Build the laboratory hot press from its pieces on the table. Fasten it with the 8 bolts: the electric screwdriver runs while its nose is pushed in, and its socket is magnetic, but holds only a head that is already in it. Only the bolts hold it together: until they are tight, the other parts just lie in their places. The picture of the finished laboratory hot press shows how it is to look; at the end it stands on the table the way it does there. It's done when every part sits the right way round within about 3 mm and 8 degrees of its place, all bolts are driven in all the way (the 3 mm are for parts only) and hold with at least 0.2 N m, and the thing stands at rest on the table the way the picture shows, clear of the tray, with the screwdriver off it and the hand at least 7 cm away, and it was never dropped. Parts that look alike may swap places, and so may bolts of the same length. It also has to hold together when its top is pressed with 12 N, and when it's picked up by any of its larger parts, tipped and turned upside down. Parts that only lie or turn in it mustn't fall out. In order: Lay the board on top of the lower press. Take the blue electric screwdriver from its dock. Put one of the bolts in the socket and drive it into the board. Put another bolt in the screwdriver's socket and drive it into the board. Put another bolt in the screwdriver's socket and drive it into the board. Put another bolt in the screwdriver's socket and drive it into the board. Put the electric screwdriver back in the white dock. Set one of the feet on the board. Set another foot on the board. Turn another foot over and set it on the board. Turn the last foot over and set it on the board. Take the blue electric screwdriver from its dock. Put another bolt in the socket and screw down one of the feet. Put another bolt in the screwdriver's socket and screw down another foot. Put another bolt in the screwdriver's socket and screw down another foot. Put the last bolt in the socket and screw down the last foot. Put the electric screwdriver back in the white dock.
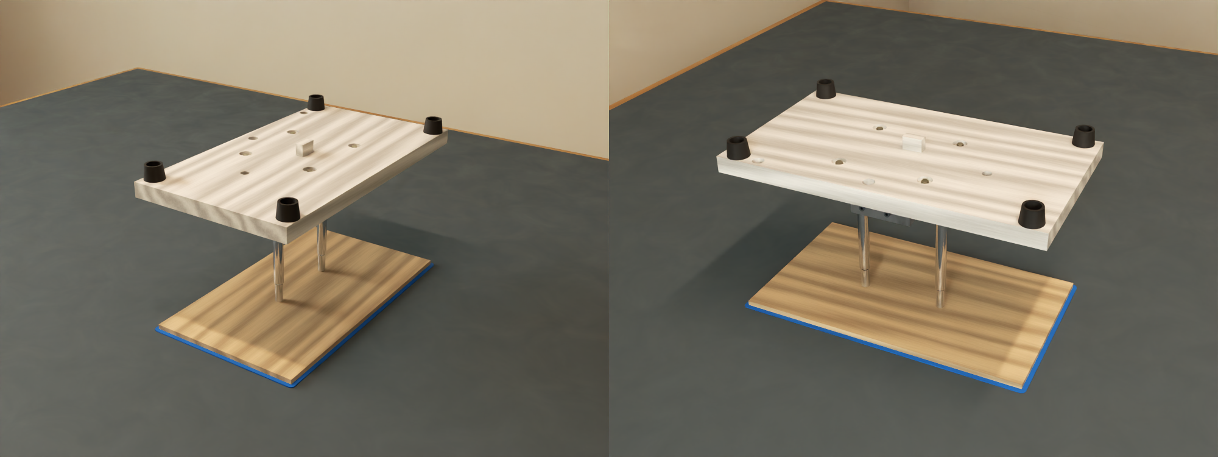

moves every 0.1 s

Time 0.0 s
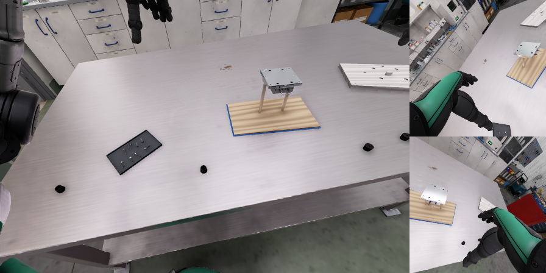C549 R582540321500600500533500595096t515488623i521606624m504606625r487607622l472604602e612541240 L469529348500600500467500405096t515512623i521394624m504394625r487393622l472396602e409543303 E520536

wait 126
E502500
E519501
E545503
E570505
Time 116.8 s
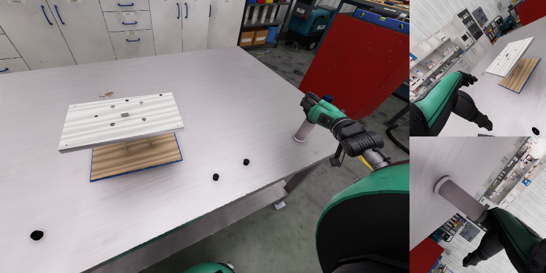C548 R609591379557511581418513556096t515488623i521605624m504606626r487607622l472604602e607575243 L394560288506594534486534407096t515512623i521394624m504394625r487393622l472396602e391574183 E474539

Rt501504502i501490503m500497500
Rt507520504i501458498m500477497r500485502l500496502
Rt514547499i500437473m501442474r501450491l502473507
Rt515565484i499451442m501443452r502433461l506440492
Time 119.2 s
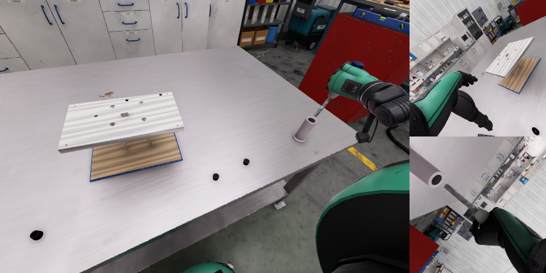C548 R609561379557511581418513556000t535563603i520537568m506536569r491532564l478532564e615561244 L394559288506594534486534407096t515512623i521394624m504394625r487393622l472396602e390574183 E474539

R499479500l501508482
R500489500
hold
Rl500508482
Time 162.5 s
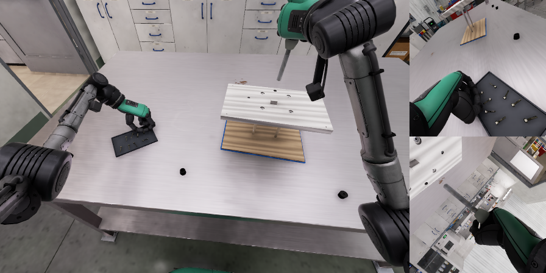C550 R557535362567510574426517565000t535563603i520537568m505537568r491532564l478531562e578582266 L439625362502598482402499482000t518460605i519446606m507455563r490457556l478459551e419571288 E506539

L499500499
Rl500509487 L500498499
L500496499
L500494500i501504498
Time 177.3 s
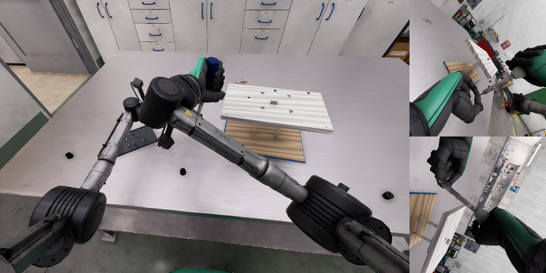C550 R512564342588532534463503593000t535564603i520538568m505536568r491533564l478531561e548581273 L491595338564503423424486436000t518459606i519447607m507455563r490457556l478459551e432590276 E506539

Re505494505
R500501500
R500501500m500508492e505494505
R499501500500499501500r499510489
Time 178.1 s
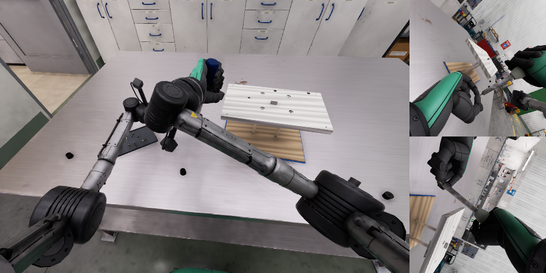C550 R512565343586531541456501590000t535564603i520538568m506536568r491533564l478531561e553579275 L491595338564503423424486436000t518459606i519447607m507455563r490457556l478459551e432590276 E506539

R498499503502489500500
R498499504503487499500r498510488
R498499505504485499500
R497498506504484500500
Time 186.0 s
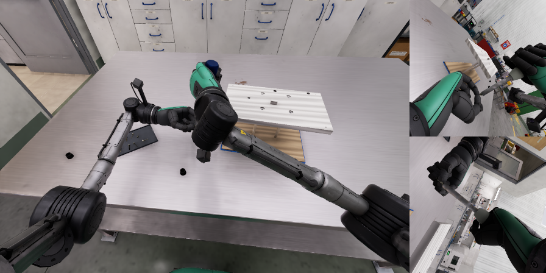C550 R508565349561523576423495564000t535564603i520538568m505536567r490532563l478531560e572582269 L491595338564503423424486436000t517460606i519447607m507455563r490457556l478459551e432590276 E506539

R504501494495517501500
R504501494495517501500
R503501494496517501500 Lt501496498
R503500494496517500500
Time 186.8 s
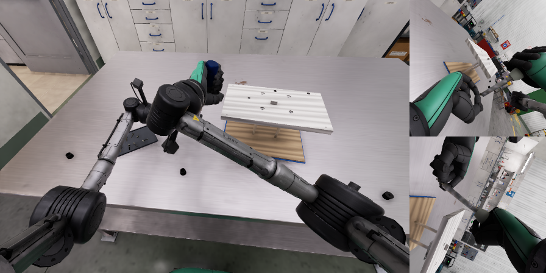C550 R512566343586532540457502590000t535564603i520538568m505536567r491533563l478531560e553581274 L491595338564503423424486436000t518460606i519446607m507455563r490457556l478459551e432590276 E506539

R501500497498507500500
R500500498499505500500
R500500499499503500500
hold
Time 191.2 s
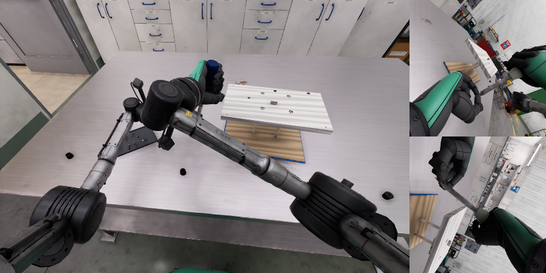C550 R512566343588532534463503593000t535564603i520538568m505536568r491533563l478531560e550580274 L491595338564503423424486436000t518460606i519447607m507455563r490457556l478459551e432590276 E506539

R499500501500497500500
R500499501501495500500m500508492
R499499502502494500500
R499499503502492500500
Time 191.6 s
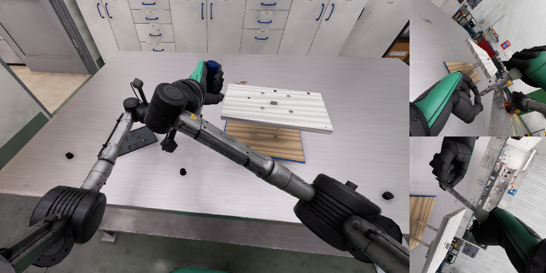C550 R512566344586532540457502590000t535564603i520538567m506536567r491533563l478531560e552580274 L491595338564503423424486436000t518460606i519447607m507455563r490457556l478459551e432590276 E506539

R499499504502489500500l499509488e518502498
R499499504503487500500
R498499505504485500500
R497498506504484500500
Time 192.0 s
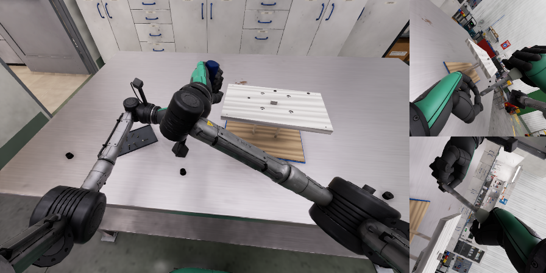C550 R511566346577529556441499581000t535564603i520538567m506536567r491533563l478531560e560582272 L491595338564503423424486436000t518460606i519447607m507455563r490457556l478459551e432590276 E506539

R496498506505483500500
R496498505505483500500
R496498505504483500500
R495498505504483500500i501506489
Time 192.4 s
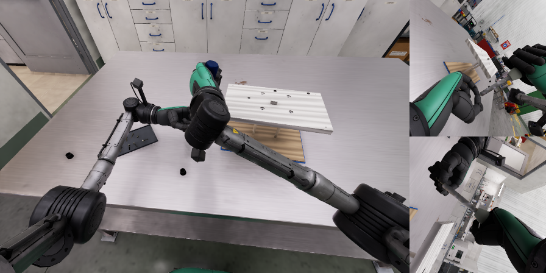C550 R508565349561524575423494564000t535564603i520538567m506536567r491533563l478531560e570582269 L491595338564503423424486436000t518460606i519447607m507455563r490457556l478459551e432590276 E506539

R495498504505483500500l500509489
R495498504505483500500
R494498503504482500500
R494498503504482499500
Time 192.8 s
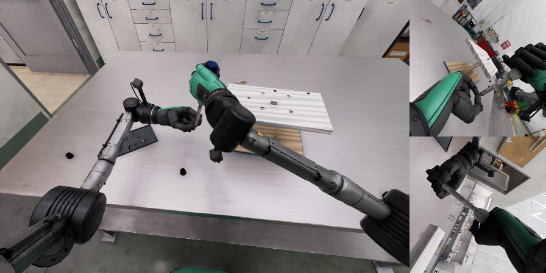C550 R505564352540518590410491542000t535564603i520538567m506536567r491533563l478531560e581581266 L491595338564503423424486436000t518460606i519447607m507455563r490457556l478459551e432590276 E506539

R494498503504483499500e524489495
R494498502504483500500
R494498502504483500500i500506490
R495498502504485500500
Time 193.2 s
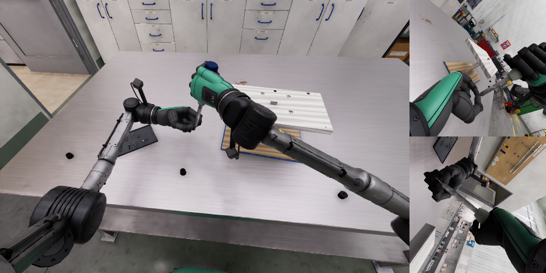C550 R501564353517512598402491518000t535564603i520538567m506536567r491533563l478531560e590577264 L491595338564503423424486436000t518460606i519447607m507455563r490457556l478459551e432590276 E506539

R495498501503486500500
R496499501502488500500
R497499501502491500500m499508493
R498499500502494500500r499510490 Li501504498
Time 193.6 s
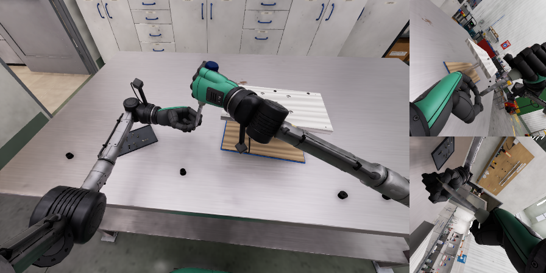C550 R499563354500508600400490500000t535564603i520538567m505536567r491533563l478531560e594573263 L491595338564503423424486436000t518460606i519447607m507455563r490457556l478459551e432590276 E506539

R498498500501495500500
Lt501495497
Rm500508493
R500500500500500499500
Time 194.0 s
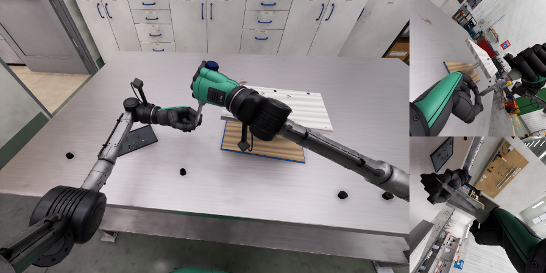C550 R498563354495507600401490496000t535564603i520538567m505536567r491533563l478531560e595572263 L491595338564503423424486436000t518460606i519447607m507455563r490457556l478459551e432590276 E506539

Rl501509488
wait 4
Rl500509489
hold
R500499499
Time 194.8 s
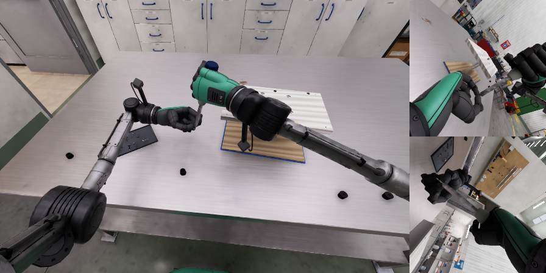C550 R498563354495507600401491496000t535564603i520538567m505536567r491533563l478531560e595571263 L491595338564503423424486436000t518460606i519447607m507455563r490457556l478459551e432590276 E506539

hold
Rr499511491
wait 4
Rr498511491
hold
hold
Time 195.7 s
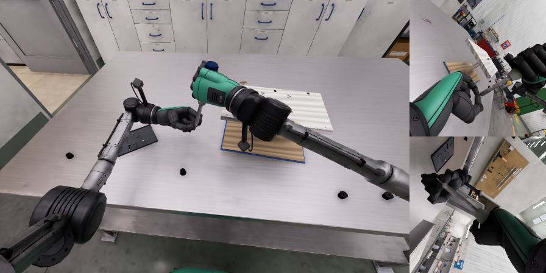C550 R498563354495507600401491496000t535564603i520538567m505536568r490533563l478531561e595571263 L491595338564503423424486436000t518460606i519447607m507455563r490457556l478459551e432590276 E506539

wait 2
Rl499509489
Li500503499
hold
Ri501507490 Lt501494496
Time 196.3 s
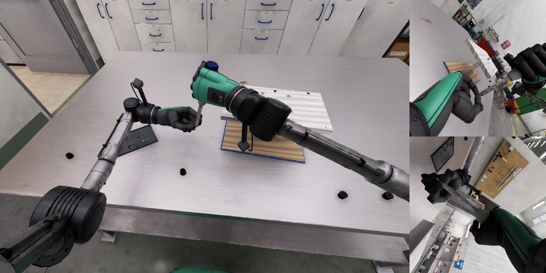C550 R498563354495507600400491496000t535564603i520538567m505536568r490533563l478531561e595571263 L491595338564503423424486436000t518459606i519447607m507455563r490457556l478459551e432590276 E506539

Li501504498
hold
Rr499510490l500509488
hold
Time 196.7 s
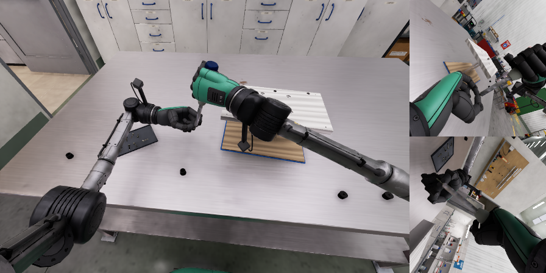C550 R498563354495507600400491496000t535564603i520538567m505537568r491533563l478531560e596571263 L491595338564503423424486436000t518459606i519446608m507455563r490457556l478459551e432590276 E506539

Lt501495497
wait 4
R500499500m500508492
R500498500
R500497500
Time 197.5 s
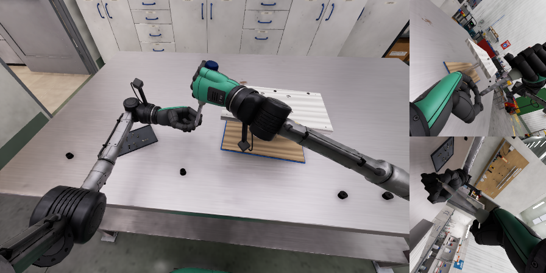C550 R498562354495507600400491496000t535564603i520538567m506536567r491533563l478531560e596571263 L491595338564503423424486436000t518459606i519447607m507455563r490457556l478459551e432590276 E506539

hold
hold
R499500500l501509488
R499501500m500508493
Rr499511491
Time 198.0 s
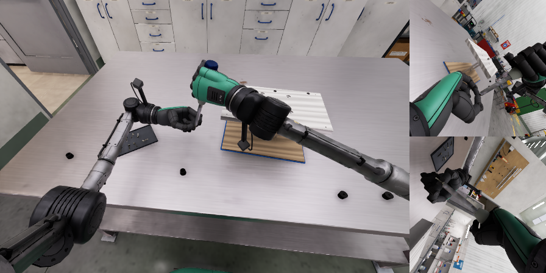C550 R498562354495507600400491496000t535564603i520538567m506536567r491533563l478531560e595571264 L491595338564503423424486436000t518459606i519447608m507455563r490457556l478459551e432590276 E506539

Rl500509488 Li501505497
hold
hold
hold
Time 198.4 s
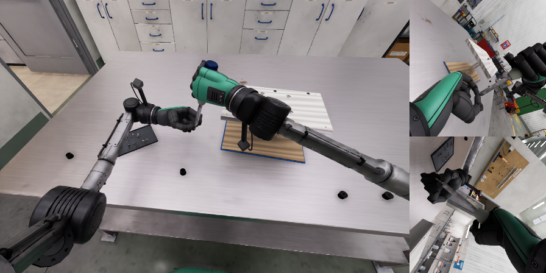C550 R498563354495507600400491496000t535564603i520538567m506536567r491533563l478531560e595571264 L491595338564503423424486436000t518459606i520447608m507455563r490457556l478459551e432590276 E506539

hold
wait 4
Ri500507491
hold
hold
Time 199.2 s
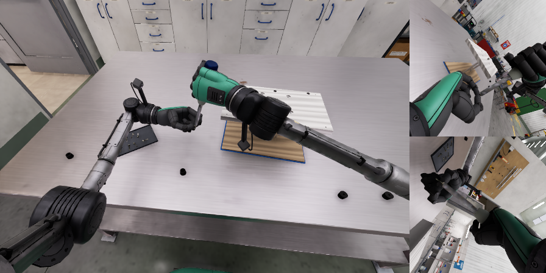C550 R498563354495507600400491496000t535564602i520538568m506537567r491533563l478531560e595571264 L491595338564503423424486436000t518459606i520447608m507455563r490457556l478459551e432590276 E506539

hold
Ri500506490
hold
hold
hold
Rr499510490l499509488
Ri501506490
hold
hold
hold
hold
hold
Rl500509488
Rm499508492
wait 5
Lt502495498
Rm500508493
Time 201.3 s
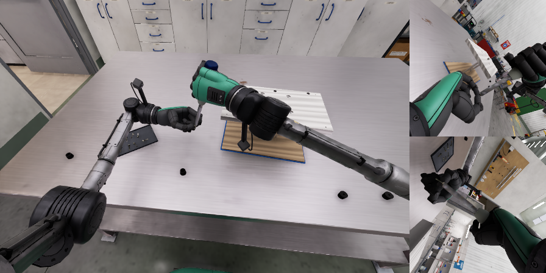C550 R498563354495507600400491496000t535564602i520538567m505536567r491533563l478531560e595571264 L491595338564503423424486436000t518459606i520447608m507455563r490457556l478459551e432590276 E506539

Rl501509488
hold
R500499499i500506490
R500497499
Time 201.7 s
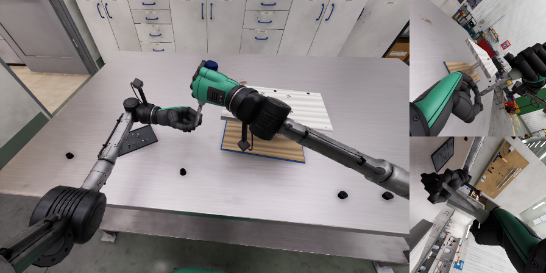C550 R498562354495507600400491496000t535564602i520538567m505536567r491533563l478531560e595571264 L491595338564503423424486436000t518459606i520446608m507455563r490457556l478459551e432590276 E506539

Rr498511491
hold
R499500500l500509488
R499502500
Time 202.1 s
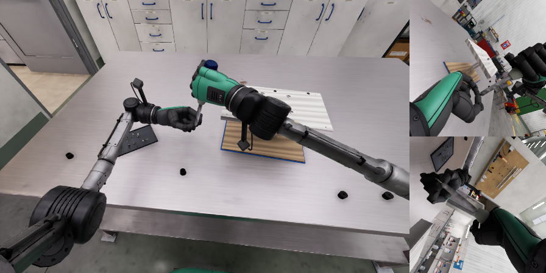C550 R498562354495507600400491496000t535564602i520538567m505536567r490533563l478531560e595571264 L491595338564503423424486436000t519459606i520447608m507455563r490457556l478459551e432590276 E506539

hold
hold
hold
Rr499511491
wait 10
Ri501506490r499510490l499509489
hold
hold
hold
hold
Rl500509488
hold
Lt500495497
hold
hold
hold
Ri500506490
hold
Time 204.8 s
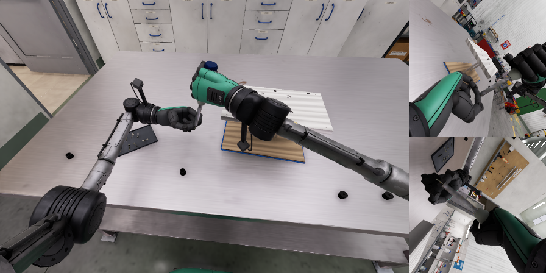C550 R498563354495507600400491496000t535564602i520538567m506536567r491533563l478531560e595571264 L491595338564503423424486436000t519459606i520446608m507455563r490457556l478459551e432590276 E506539

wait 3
Rm500508492
Rr499511491
Rl501509488
R500498499
R501496499m500508493
R501494499
R501493499 Lt500496498
R501494499l500509488
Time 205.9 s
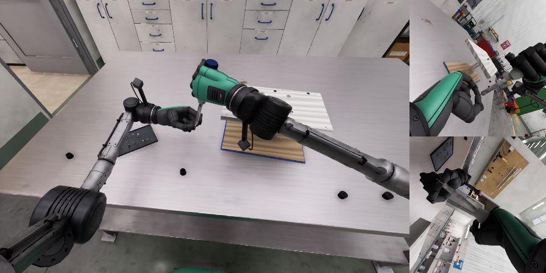C550 R498561354495506600400491496000t535564602i520538567m506536567r491533563l478531560e596571264 L491595338564503423424486436000t519459606i520446608m507455563r490457556l478459551e432590276 E506539

R501494500
R501495500
hold
hold
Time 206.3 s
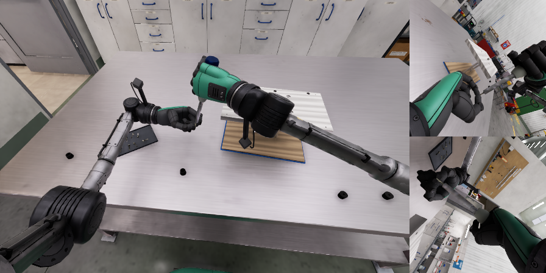C550 R498560354495506600400491496000t535564602i520538567m506536567r491533563l478531560e596570264 L491595338564503423424486436000t519459606i520446608m507455563r490457556l478459551e432590276 E506539

hold
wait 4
Rl499508488
hold
hold
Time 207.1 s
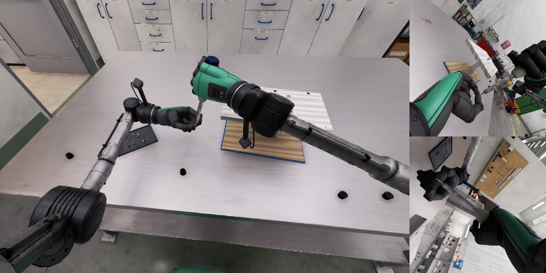C550 R499560354495506600400491496000t535564602i520538567m506536567r491533563l478531560e596570264 L491595338564503423424486436000t519459606i520446608m507455563r490457556l478459551e432590276 E506539

Ri501506490l500509488 Li500506496
hold
Rr498510490l500508488
hold
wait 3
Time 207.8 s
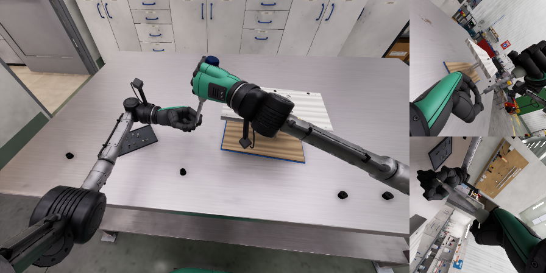C550 R499560354495506600400491496000t535564602i520538567m506536567r490533563l478531560e596570264 L491595338564503423424486436000t519459606i519447608m507455563r490457556l478459551e432590276 E506539

Rl501509488
hold
Ri500506490
Rl499510488
Rr499511491
Rm499508493
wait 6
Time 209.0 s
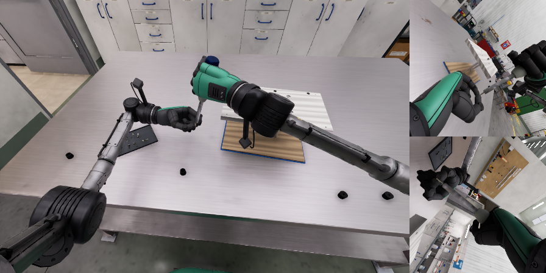C550 R499560354495506600400491496000t535564602i520538567m505536567r491533563l478531560e596570264 L491595338564503423424486436000t519459606i519447608m507455563r490457556l478459551e432590276 E506539

hold
hold
Rm500508492
hold
hold
Lt499496498
hold
hold
hold
hold
hold
Rl500511488
Rm500508493
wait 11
Rl499510488
Rr499510490
Li501505497
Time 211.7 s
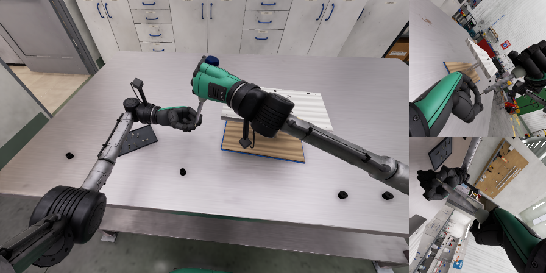C550 R499560354495506600400491496000t535564602i520538567m506536567r491533563l478531560e596570264 L491595338564503423424486436000t518459606i519447608m507455563r490457556l478459551e432590276 E506539

Lt500499499i501502499
Lt500501500i500499500
hold
Ri501506490 Lt500502500i499498500
Lt500503500i499497500
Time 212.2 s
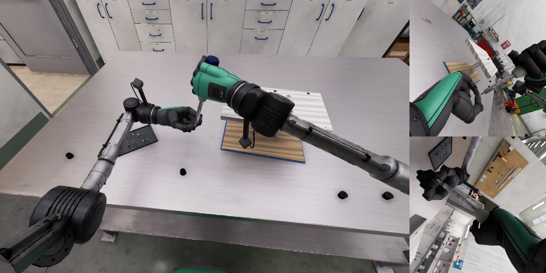C550 R499560354495507600400491496000t535564602i520538567m506536567r491533563l478531560e596569264 L491595338564503423424486436000t518460606i519445608m507455563r490457556l478459551e432590276 E506539

Lt500506500i499494500m500500502r500502502l500501502
Lm500502507r500502504l500501503
Lm500502507r500502507l501503504
Lm500501507l501501505
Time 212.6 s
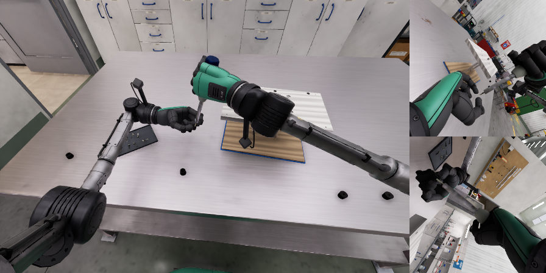C550 R499560354495507600400491496000t535564602i520538567m506536567r491533563l478531560e596569264 L491595338564503423424486436003t518466606i518440608m507457569r490459560l478460554e432590276 E506539

R500498499 Lm500500505r500500502
R503489500498502499500 Lm500500502r500500502l500499503
R508478501497504498500 Lm499500502r500500502l500500502
R514469503495509498500
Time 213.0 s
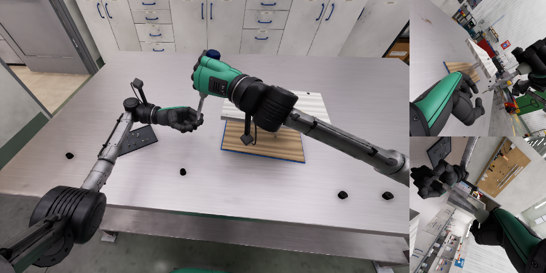C550 R500556354498508600400492499000t535564602i520538567m506536567r491533563l478531560e597566266 L491595338564503423424486436003t518466606i518439608m506457573r490459564l478461558e432590276 E506539

R519467505493513498500 L499500500r500500502
R520468505491515498500i500506490r499511491 L493500507l501500501
R520472505490516497500l499510487 L484500516502501501500
R521477505490516497500 L478500520507503505500
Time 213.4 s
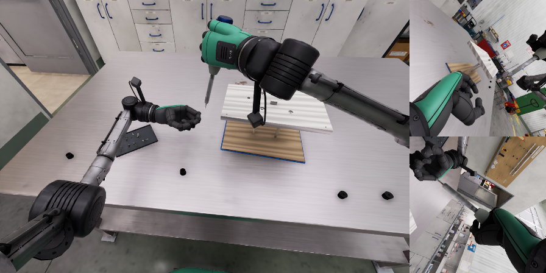C550 R509543356519519596402497520000t535564602i520538567m506536567r491533563l478531560e597555271 L488595341564504423424486436003t518466606i518439608m506457574r490459566l479461560e432586280 E506539

R524481505490516498500 L477500517511505509500
R528484506490516498500 L475501512514506510500
R532486506490515498500 L472504509515507510500
R538490506491513498500 L471506506516507510500
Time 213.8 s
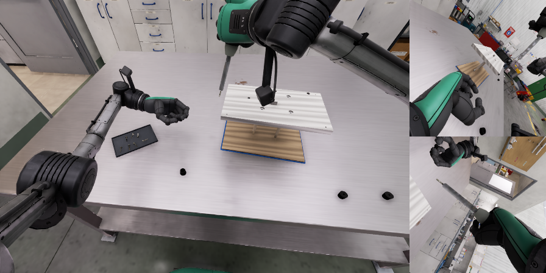C550 R522537358541531586409505541000t535564602i520538567m506536567r491533563l478531560e595548275 L476597347555526421421488441003t518466606i518439608m506457574r490459566l479461560e429575289 E506539

R544493505493509497500e516487490 L471506504516506510500
R547496505497501497500 L471506504516506510500
R547495504501494497500 L471506504517507509500
R541498502503488496500 L472506504517507508500
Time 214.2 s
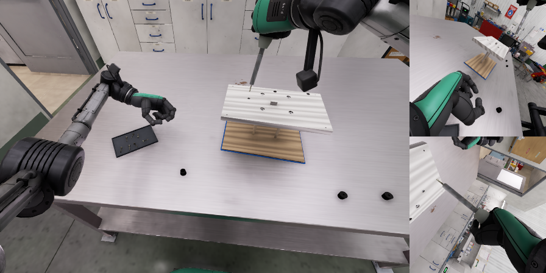C550 R539536360546534582411510545000t535564602i520538567m506536567r491533563l478531560e605545267 L465601349544548425417490445003t518466606i518439608m506457574r490459566l479461560e425569291 E506539

R533497500505485496500 L472507504516507508500
R524499498506484497500 L471507503517507508500
R518501496507484498500l500511488 L470507503517507507500
R516506494507483498500 L470507502517506506500
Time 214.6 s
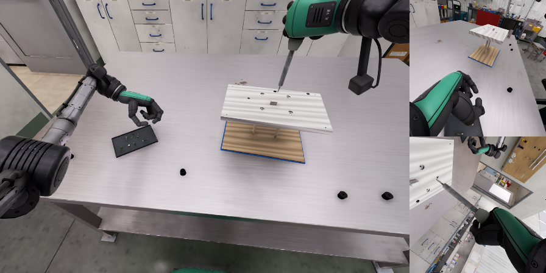C550 R552535360526523594404513524000t535564602i520538567m506536567r491533563l478531560e616545252 L450606352529573438412494452003t518466606i518439608m506457574r490459566l479461560e419568290 E506539

R515510494507483497500 L471507502517506506500
R514513495506486498500 L472507501517507506500
R511516495505489498500 L471507501517507505500
R508518497504492498500r498510491 L468509502518507504500
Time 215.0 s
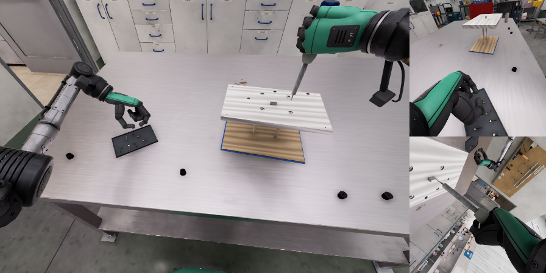C549 R557540358507513599401515505000t535564602i520538567m506536567r491533563l478531560e621544241 L438610353517588456408497460003t518466606i518439608m506457574r490459566l479461560e411570285 E506539

R504517498 L465511503518506504500
R501514499 L471511502516506503500
R499511499499499500500 L480509500514505502500
R499506499 L490508500510504502500
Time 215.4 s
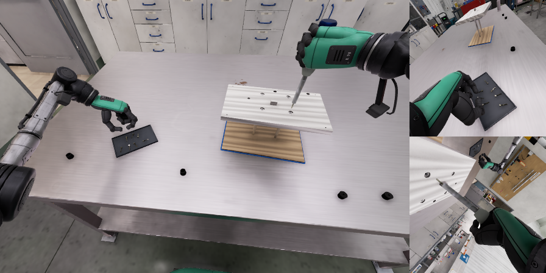C550 R558546358503511599401516502000t535564602i520538567m506536567r491533563l478531560e622545239 L426614355510597477405502468003t518466606i518439608m506457574r490459566l479461560e405572279 E506539

L495508500507502501500
L499506499
Rm499508492
hold
